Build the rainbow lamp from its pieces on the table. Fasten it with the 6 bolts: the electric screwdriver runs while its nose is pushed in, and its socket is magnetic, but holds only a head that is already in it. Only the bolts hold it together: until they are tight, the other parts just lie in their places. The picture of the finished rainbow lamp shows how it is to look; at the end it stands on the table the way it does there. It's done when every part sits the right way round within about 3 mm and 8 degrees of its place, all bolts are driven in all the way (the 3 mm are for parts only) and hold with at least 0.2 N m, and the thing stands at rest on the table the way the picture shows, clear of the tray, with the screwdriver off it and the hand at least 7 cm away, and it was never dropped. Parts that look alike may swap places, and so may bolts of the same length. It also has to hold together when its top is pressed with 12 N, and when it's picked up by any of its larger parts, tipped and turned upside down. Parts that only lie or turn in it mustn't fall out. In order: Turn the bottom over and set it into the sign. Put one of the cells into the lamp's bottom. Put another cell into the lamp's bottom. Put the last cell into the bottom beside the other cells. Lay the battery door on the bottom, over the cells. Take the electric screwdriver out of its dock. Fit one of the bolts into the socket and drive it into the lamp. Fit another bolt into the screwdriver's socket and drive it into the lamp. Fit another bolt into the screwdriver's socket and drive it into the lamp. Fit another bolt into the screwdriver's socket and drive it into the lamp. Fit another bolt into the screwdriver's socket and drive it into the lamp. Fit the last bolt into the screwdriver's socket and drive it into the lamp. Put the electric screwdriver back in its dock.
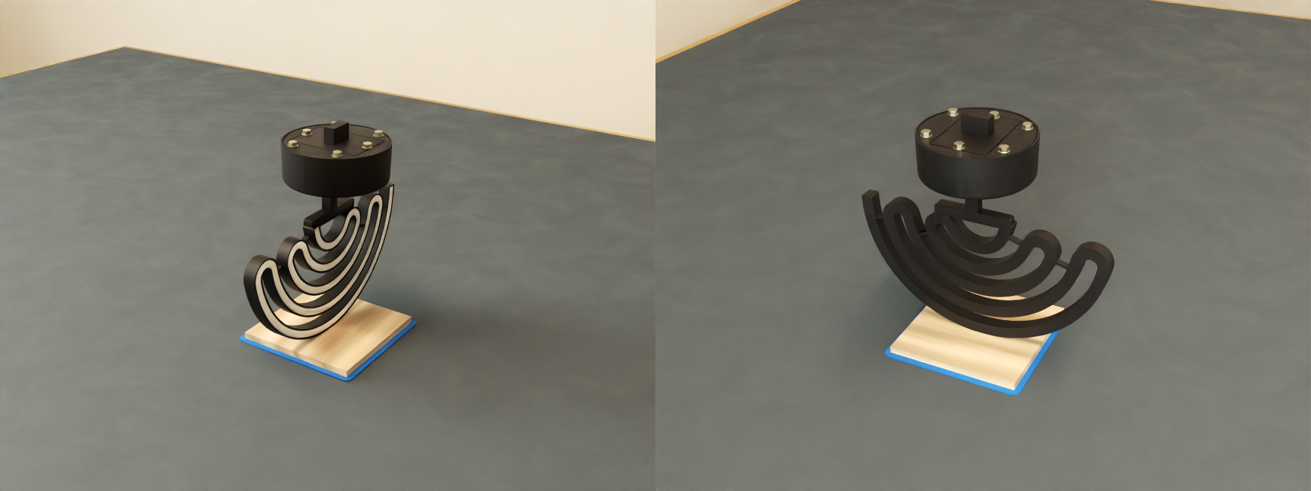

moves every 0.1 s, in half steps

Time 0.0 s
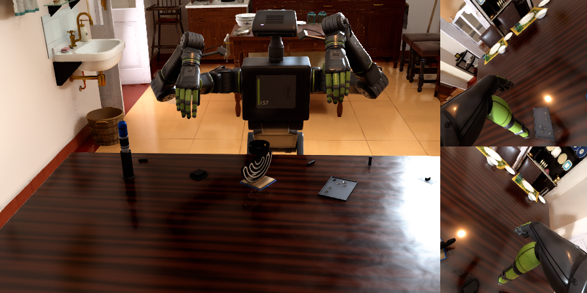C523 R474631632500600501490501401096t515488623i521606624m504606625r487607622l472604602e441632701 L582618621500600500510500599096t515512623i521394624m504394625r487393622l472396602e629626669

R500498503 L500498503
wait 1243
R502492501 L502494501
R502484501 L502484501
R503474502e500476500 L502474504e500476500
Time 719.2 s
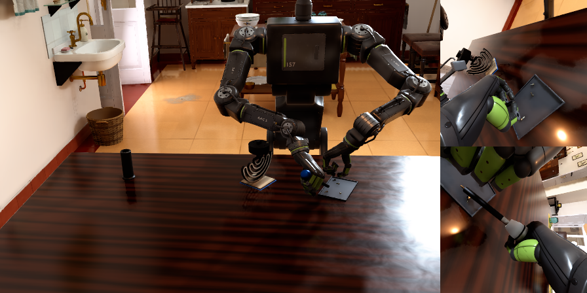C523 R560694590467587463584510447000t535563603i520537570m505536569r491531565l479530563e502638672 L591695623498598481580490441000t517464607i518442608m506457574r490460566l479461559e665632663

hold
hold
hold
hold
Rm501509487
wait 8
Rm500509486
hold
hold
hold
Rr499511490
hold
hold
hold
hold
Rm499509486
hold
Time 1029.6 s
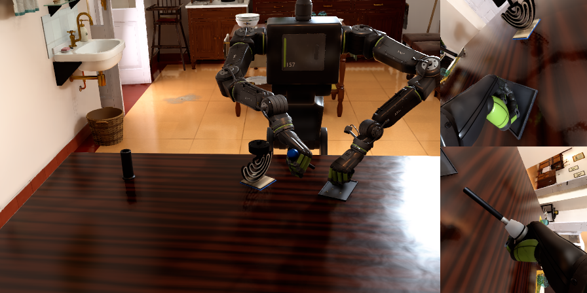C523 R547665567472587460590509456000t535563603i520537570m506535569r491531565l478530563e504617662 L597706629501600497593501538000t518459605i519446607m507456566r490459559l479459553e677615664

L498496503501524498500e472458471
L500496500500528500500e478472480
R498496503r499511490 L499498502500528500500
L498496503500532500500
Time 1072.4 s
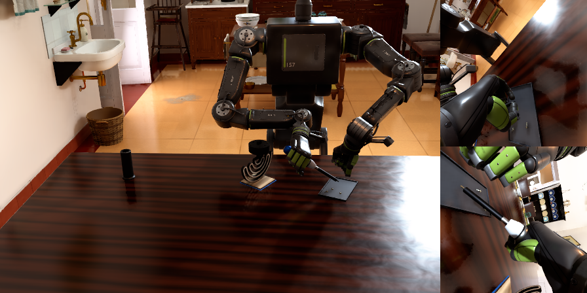C523 R555693627452581465525474407000t535563603i520537569m506535569r491531565l478530562e498656688 L600694625482598492492490401000t517464606i518442608m506456574r490460566l479461560e652615651

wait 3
Rm500509487
hold
hold
Ri502507486
hold
Rm499509487
hold
Rl500510487
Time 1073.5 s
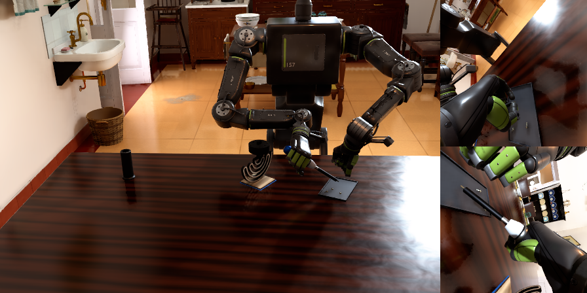C523 R555693627452581465525474407000t535563603i520537569m505535569r491531565l478530562e498656688 L600694625482598492492490401000t517464606i518442608m506456574r490460566l479461560e652615651

hold
hold
hold
Ri501507487l500509486
hold
hold
Rm500509486
hold
hold
hold
hold
Ri501507486
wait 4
Rm501509487
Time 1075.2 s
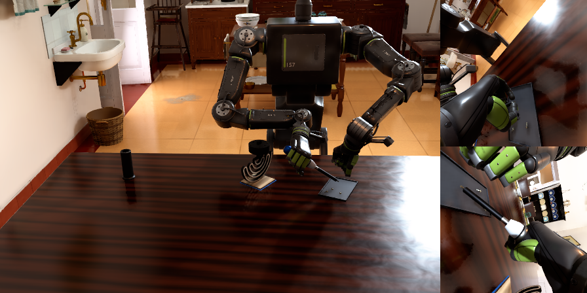C523 R555693627452581465525474407000t535563603i520537569m505535569r491531565l478530563e498656688 L600694625482598492492490401000t517464606i518442608m506456574r490460566l479461560e652615651

hold
hold
Rl500509485
hold
hold
Rm500509486
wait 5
Rm499509487
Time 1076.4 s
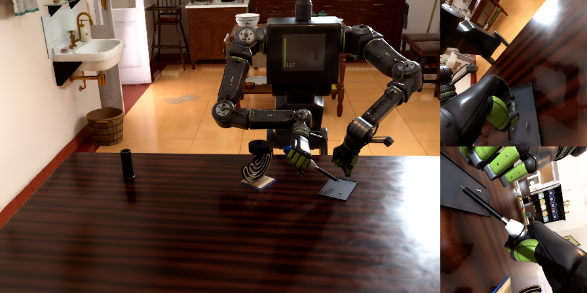C523 R555693627452581465525474407000t535563603i520537569m506535569r491531565l478530562e498656688 L600694625482598492492490401000t517464606i518442608m506456574r490460566l479461560e652615651

hold
hold
hold
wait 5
R499492502m500509486
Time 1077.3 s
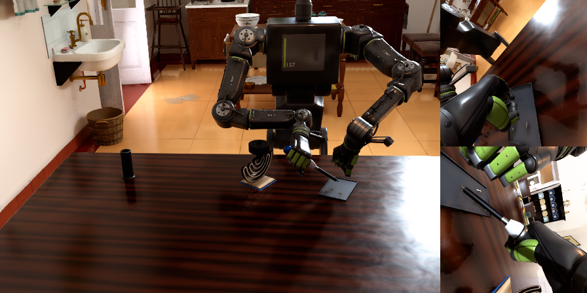C523 R555693627452581465525474407000t535563603i520537569m505535569r491531565l478530562e498656688 L600694625482598492492490401000t517464606i518442608m506456574r490460566l479461560e652615651

R492480501503496502500
R482464502508492506500
R477450501514488507500e470466479
R476440500521482512500
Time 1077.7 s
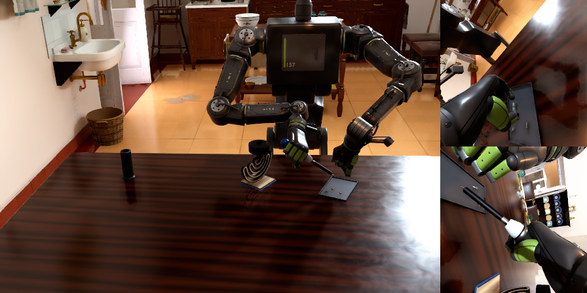C523 R551684627450581468533483407000t535563603i520537569m505535569r491531565l478530562e494652686 L600694625482598492492490401000t517464606i518442608m506456574r490460566l479461560e652615651

R473432501526474515500
R473430501529468518500
R474430499529464518500
R476430500527460514500
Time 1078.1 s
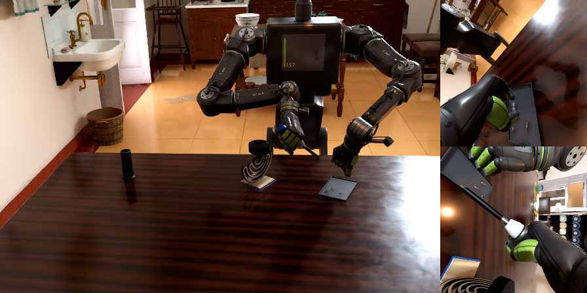C523 R545670627447580471557508418000t535563603i520537569m505535569r491531565l478530562e486641681 L600694625482598492492490401000t517464606i518442608m506456574r490460566l479461560e652615651

R478432500524456512500
R480434498520454509500e457436492
R481434496517452507500m501510487
R483436493511450505500
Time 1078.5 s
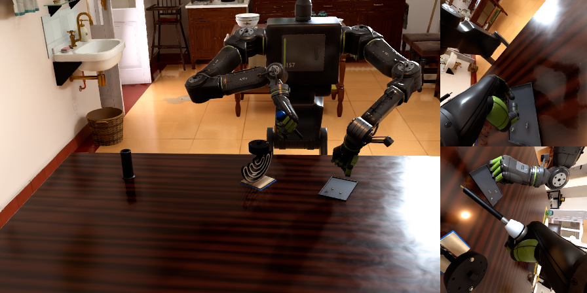C523 R541656626452580464581524446000t535563603i520537569m506535569r491531565l478530562e476627679 L600694625482598492492490401000t517464606i518442608m506456574r490460566l479461560e652615651

R486440493504448501500
R487444491500448497500
R489448488494450498500
R490448486488450496500
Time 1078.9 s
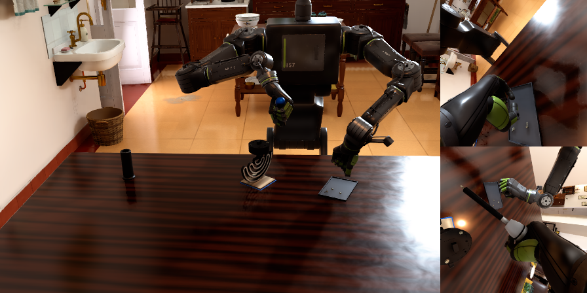C523 R539644622470578445595523481000t535563603i520537569m506535569r491531565l478530562e467619684 L600694625482598492492490401000t517464606i518442608m506456574r490460566l479461560e652615651

R492452487482452495500m500509487 L500498503
R495456487477454494500
R494460488473458493500
R491464489467460494500l501509485
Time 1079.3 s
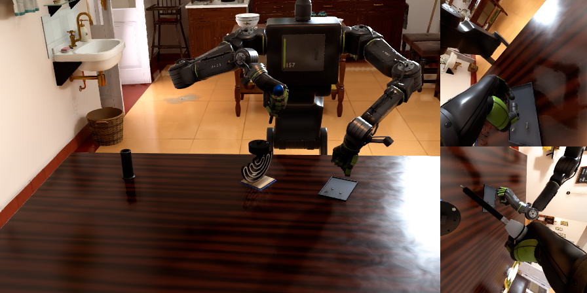C523 R539635618496566425598518510000t535563603i520537569m506535569r491531565l478530562e461617691 L600694625482598492492490401000t517464606i518442608m506456574r490460566l479461560e652615651

R491468489463462494500m499509487
R490472490461468493500
R490482493460472494500
R491490496463476496500
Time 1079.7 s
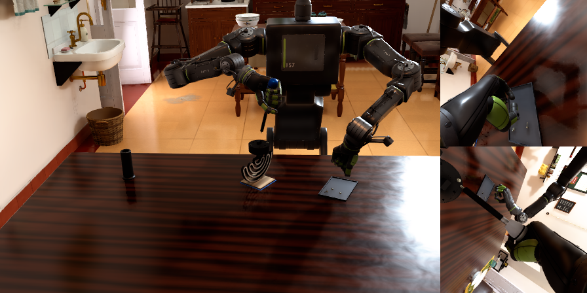C523 R537629616518541410594520528000t535563603i520537569m505535569r491531565l479530562e455619700 L600694625482598492492490401000t517464606i518442608m506456574r490460566l479461560e652615651

R491498496468482497500
R494504498475486497500e493510524
R496510502484492499500l500509486
R499512502490496500500
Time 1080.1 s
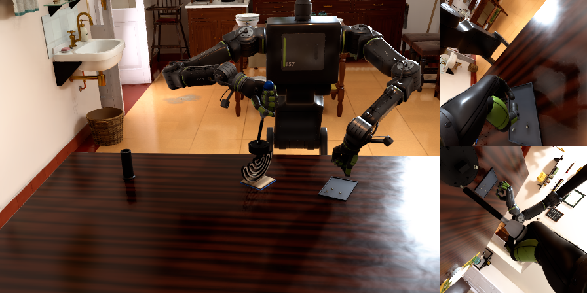C523 R535630615526525407592523532000t535563603i520537569m505535569r491531565l479530562e453622706 L600694625482598492492490401000t517464606i518442608m506456574r490460566l479461560e652615651

R500510503
R502504501
hold
hold
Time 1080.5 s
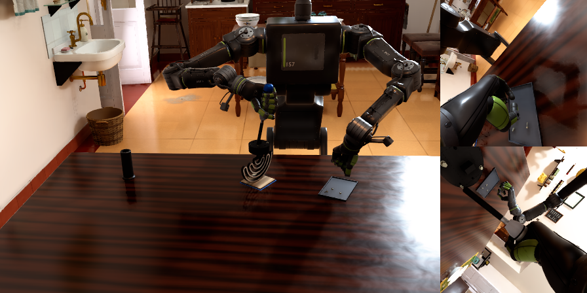C523 R535632614526524406592524532000t535563603i520537569m505535569r491531565l478530562e453623707 L600694625482598492492490401000t517464606i518442608m506456574r490460566l479461560e652615651

hold
R500496503502500501500
hold
hold
Ri500507486m500509487r499511492
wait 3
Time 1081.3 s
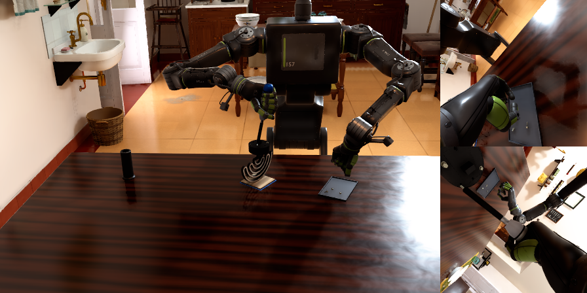C523 R535632614526524407592524532000t535564603i519537569m505535569r491531565l478530562e453623707 L600694625482598492492490401000t517464606i518442608m506456574r490460566l479461560e652615651

hold
Ri501507486
hold
Rl501510486
Rr499511491
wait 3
Rl500509486
Ri501507486
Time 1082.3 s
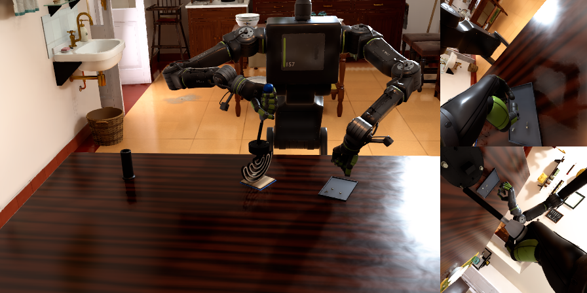C523 R535632614526524407592524532000t535563603i520537569m505535569r491531565l479530562e453623707 L600694625482598492492490401000t517464606i518442608m506456574r490460566l479461560e652615651

Rr498511491
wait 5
Rl500509487
Ri502507486r499511491
hold
hold
hold
hold
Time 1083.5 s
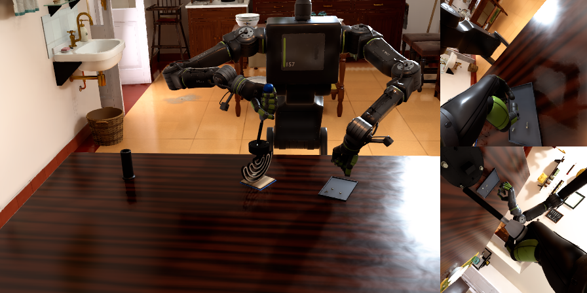C523 R535632614526524407592524532000t535563603i520537569m505535569r491531565l478530562e453623707 L600694625482598492492490401000t517464606i518442608m506456574r490460566l479461560e652615651

hold
hold
Ri501507486
hold
hold
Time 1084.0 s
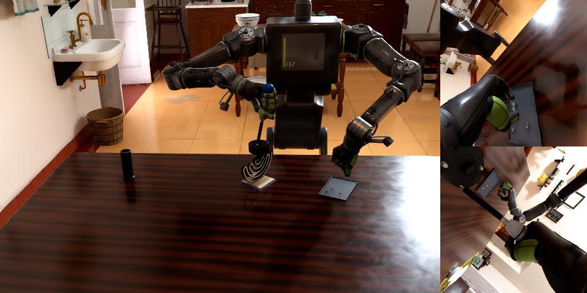C523 R535632614526524407592524532000t535563603i520537569m505535569r491531565l478530563e453623707 L600694625482598492492490401000t517464606i518442608m506456574r490460566l479461560e652615651

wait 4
Rm501509487
Rl500509486
hold
hold
hold
Rm500509487
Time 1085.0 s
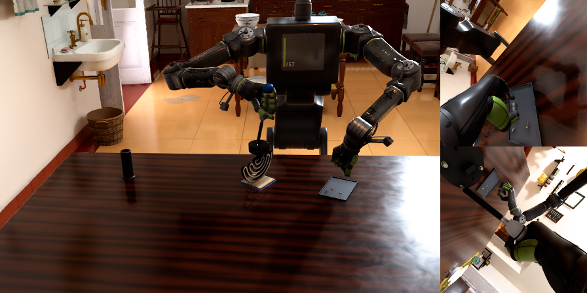C523 R535632614526524407592524532000t535563603i520537569m506535569r491531565l478530562e453623707 L600694625482598492492490401000t517464606i518442608m506456574r490460566l479461560e652615651

hold
hold
Ri500507486m499509487
hold
hold
hold
hold
Ri501507486
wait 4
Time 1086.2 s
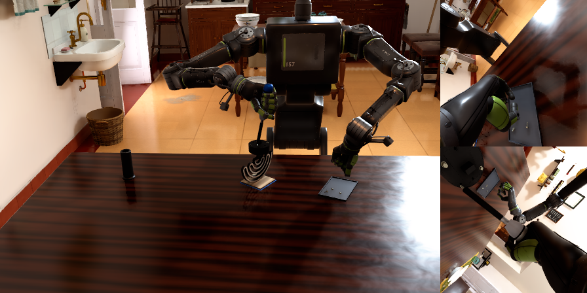C523 R535632614526524407592524532000t535564603i520537569m505535569r491531565l478530562e453623707 L600694625482598492492490401000t517464606i518442608m506456574r490460566l479461560e652615651

hold
hold
hold
hold
Ri502507486m500509486
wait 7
Ri501507486
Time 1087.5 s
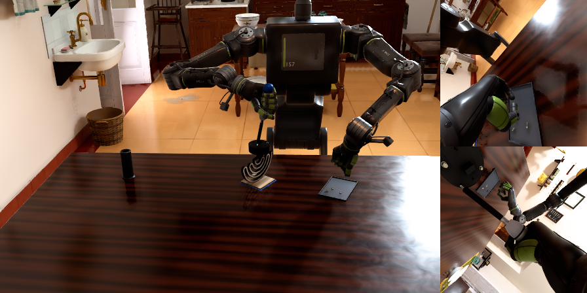C523 R535632614526524407592524532000t535563603i520537569m505535569r491531565l478530562e453623707 L600694625482598492492490401000t517464606i518442608m506456574r490460566l479461560e652615651

hold
hold
hold
hold
hold
Rm500510487
Rl501509486
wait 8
Ri500507486
Rl500509486
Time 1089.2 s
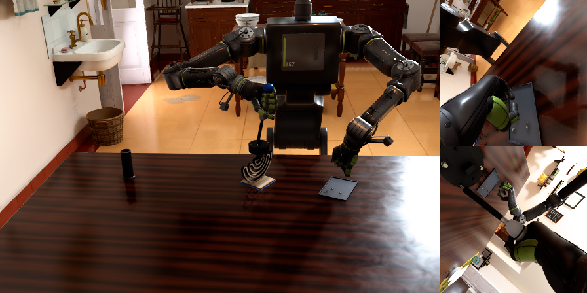C523 R535632614526524407592524532000t535564603i519537569m505536569r491531565l478530562e453623707 L600694625482598492492490401000t517464606i518442608m506456574r490460566l479461560e652615651

hold
hold
hold
Ri501507486
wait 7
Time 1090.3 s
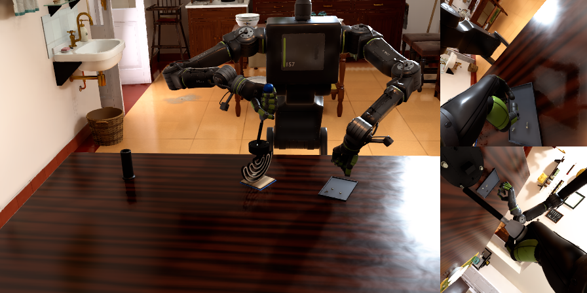C523 R535632614526524407592524532000t535564603i520537569m505536569r491531565l478530562e453623707 L600694625482598492492490401000t517464606i518442608m506456574r490460566l479461560e652615651

hold
hold
hold
Ri502507486
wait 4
Rl500509485
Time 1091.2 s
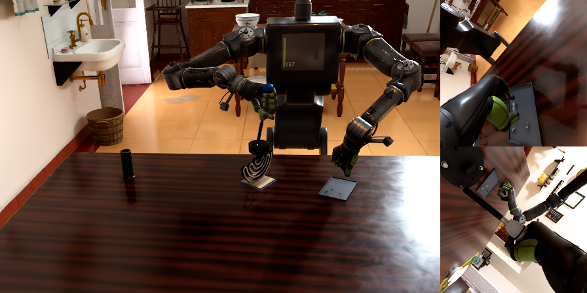C523 R535632614526524407592524532000t535563603i520537569m506535569r491531565l478530562e453623707 L600694625482598492492490401000t517464606i518442608m506456574r490460566l479461560e652615651

hold
R505500503i501507486m500509486
R507504505
R508506503
R508504503
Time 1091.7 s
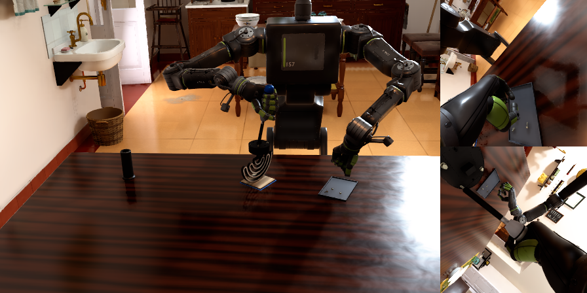C523 R536633615526524407592524532000t535563603i520537569m506535569r491531565l478530562e453623707 L600694625482598492492490401000t517464606i518442608m506456574r490460566l479461560e652615651

R506502502
R504502501
R500502503501500498500l500509486
R497498508498500496500
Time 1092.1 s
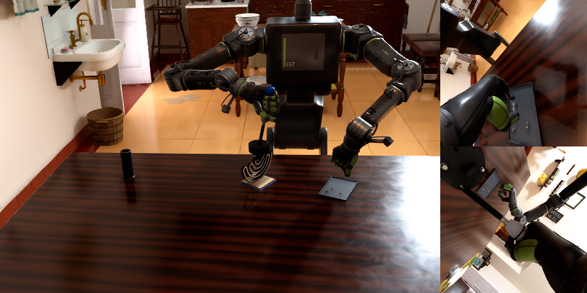C523 R536634614527524407592524532000t535563603i520537569m506535569r491531565l478530562e454624707 L600694625482598492492490401000t517464606i518442608m506456574r490460566l479461560e652615651

R492494511494500491500
R487490515492500487500
R484490516490500486500
R484488516491500484500
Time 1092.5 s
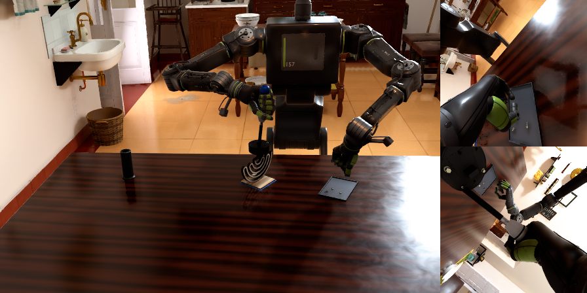C523 R533633617528515405593518531000t535563603i520537569m506535569r491531565l478530562e452626713 L600694625482598492492490401000t517464606i518442608m506456574r490460566l479461560e652615651

R485490514492500487500
R489492512494500491500
R495494507497502493500m500510487
hold
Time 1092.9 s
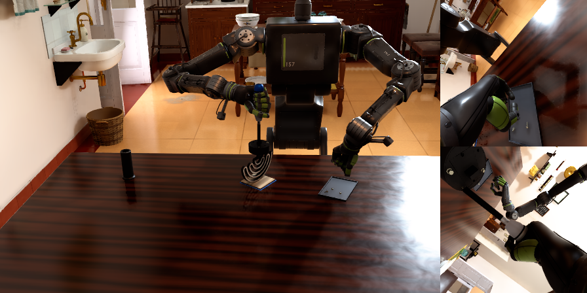C523 R531631619529508405595512530000t535563603i520537569m506535569r491531565l478530562e451629718 L600694625482598492492490401000t517464606i518442608m506456574r490460566l479461560e652615651

R500496503i500507487
hold
hold
R503498502l501510486
hold
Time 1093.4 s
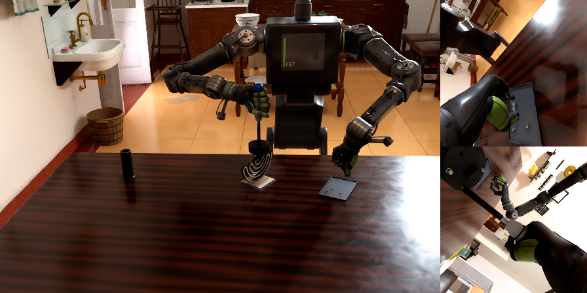C523 R531631619529508405595512530000t535564603i519537569m506535569r491531565l479530562e451629718 L600694625482598492492490401000t517464606i518442608m506456574r490460566l479461560e652615651

hold
Ri501507486
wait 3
Rl500509486
hold
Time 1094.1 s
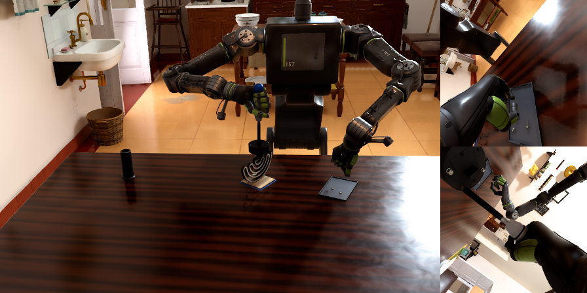C523 R531631619529508405595512530000t535563603i520537569m506535569r491531565l479530562e451629718 L600694625482598492492490401000t517464606i518442608m506456574r490460566l479461560e652615651

hold
hold
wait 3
Ri502507487
hold
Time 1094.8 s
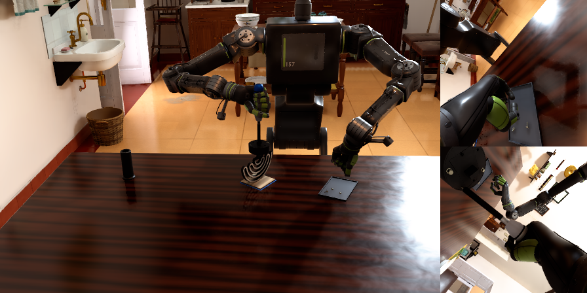C523 R531631619529508405595512530000t535563603i520537569m506535569r491531565l478530562e451629718 L600694625482598492492490401000t517464606i518442608m506456574r490460566l479461560e652615651

hold
Rm499510487
hold
hold
hold
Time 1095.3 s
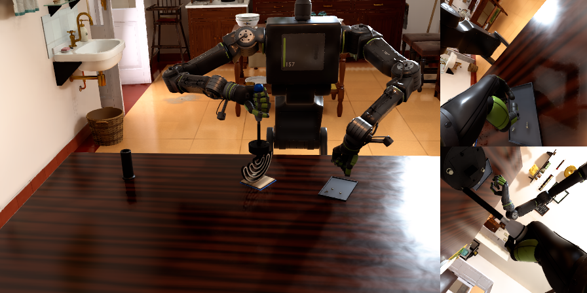C523 R531631619529508405595512530000t535563603i520537569m505535569r491531565l478530562e451629718 L600694625482598492492490401000t517464606i518442608m506456574r490460566l479461560e652615651

hold
Ri501507486
hold
hold
hold
hold
Rm500509487
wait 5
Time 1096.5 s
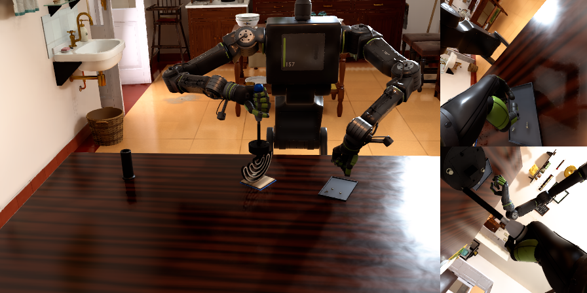C523 R531631619529508405595512530000t535563603i520537569m505535569r491531565l478530562e451629718 L600694625482598492492490401000t517464606i518442608m506456574r490460566l479461560e652615651

Ri500507487
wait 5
Ri501507487
hold
Rl500509487
Rm500510487
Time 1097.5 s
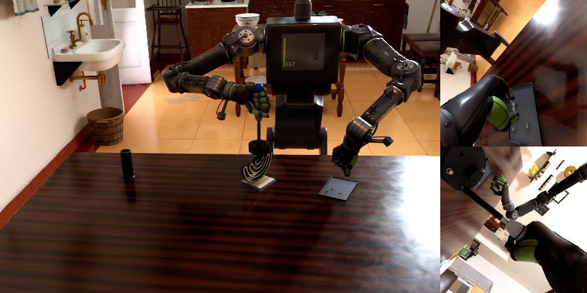C523 R531631619529508405595512530000t535563603i520537569m505535569r491531565l478530562e451629718 L600694625482598492492490401000t517464606i518442608m506456574r490460566l479461560e652615651

hold
hold
hold
hold
Ri502507486
Rl500509486
hold
hold
hold
hold
hold
hold
Ri501507487
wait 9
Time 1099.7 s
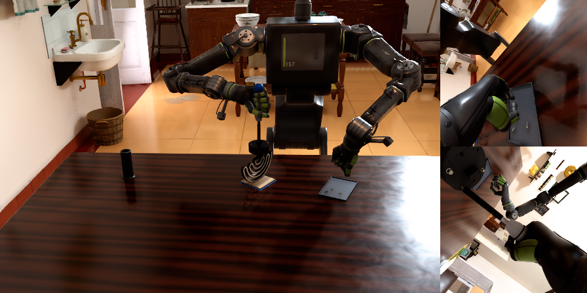C523 R531631619529508405595512530000t535563603i520537569m505536569r491531565l478530562e451629718 L600694625482598492492490401000t517464606i518442608m506456574r490460566l479461560e652615651

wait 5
Ri500507486
hold
hold
hold
Rm501509486l501509485
hold
Ri501507486
hold
